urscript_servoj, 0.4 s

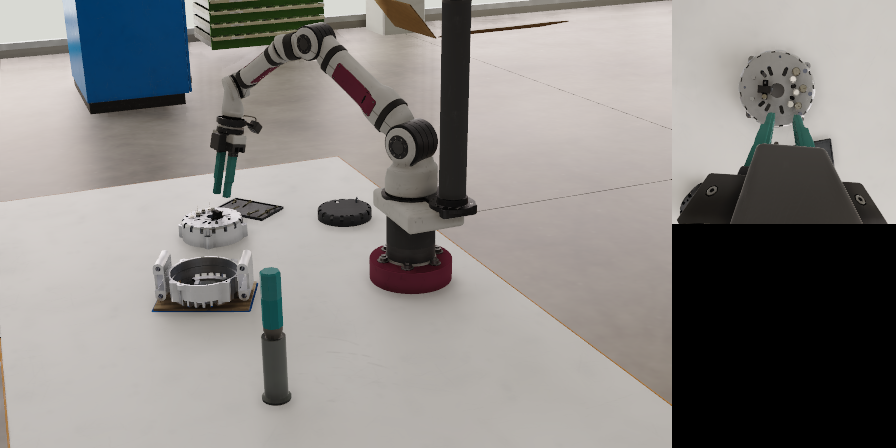R joints 62 50 74 -2 65 -112, 287 -422 857, 22 8 -97, 39 -92 1, 26. Camera 748 1583 1561, -32 -87 -36, -93 36 -2
servoj([1.0827, 0.8641, 1.2877, -0.0315, 1.1427, -1.9548])
rq_move(172)

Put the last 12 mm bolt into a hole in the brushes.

servoj([1.1580, 1.0704, 0.9209, -0.2128, 1.2242, -2.0852])
